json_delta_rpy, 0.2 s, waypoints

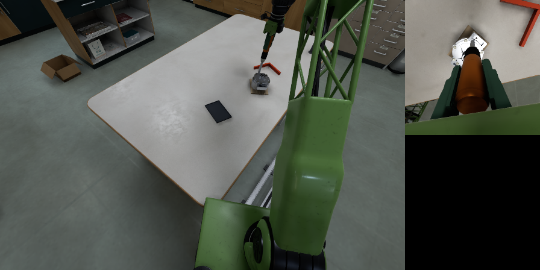R 995 17 230, 0 1 -100, 84 -54 0, 32. Base. Head 10 55. Camera 11 207 725, 57 10 -82, 17 -98 0

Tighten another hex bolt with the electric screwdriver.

{"arm": {"position": {"x": -0.2, "y": 0.5, "z": -6.5}, "rotation": {"roll": -0.2, "pitch": -0.1, "yaw": 0.0}, "grip": 0.00}, "base": {"forward": 0.2, "left": -0.1, "turn_left": 0.0}}
